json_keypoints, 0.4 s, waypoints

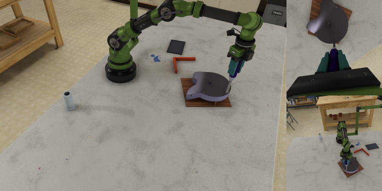R 555 20 209, 1 -1 -100, 54 84 0, 28. Camera 542 -841 811, -31 64 -70, 90 44 1
{"arm": {"points": [553.5, 20.2, 328.7, 541.8, -0.5, 208.7, 567.6, 39.5, 208.7]}}

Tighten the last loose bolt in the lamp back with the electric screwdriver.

{"arm": {"points": [553.6, 20.5, 325.1, 549.4, 11.6, 205.1, 560.2, 28.4, 205.2]}}
